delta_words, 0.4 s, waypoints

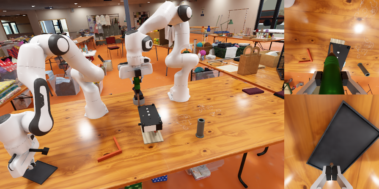R -598 615 557, 7 100 2, 19 0 -98, 2. L -58 336 900, 0 100 0, 95 0 33, 35. Camera 651, -3 43 90, 100 7 0

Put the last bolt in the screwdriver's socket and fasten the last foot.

R right 129 up 54 away 60 tipaway 7 ccw 2 tipright 27 close 2 L up 34 tipaway 0 close 10
